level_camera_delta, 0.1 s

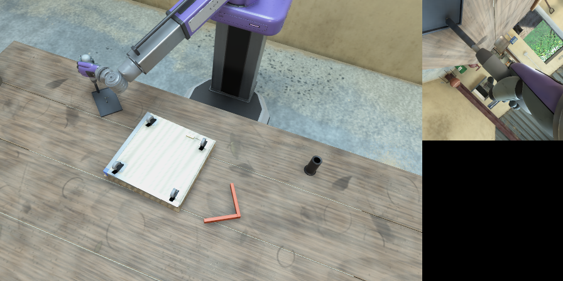R -456 952 986, -23 3 97, -95 19 -24, 0, tips 35 65 102, 19 32 74, 6 29 74, -8 26 69, -20 27 70. Base. Camera 1107, 5 85 53, 100 -5 0

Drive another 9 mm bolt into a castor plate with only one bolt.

R500499501500500500501t499501499i501500499m500500501r500503485l503500481 B500500500
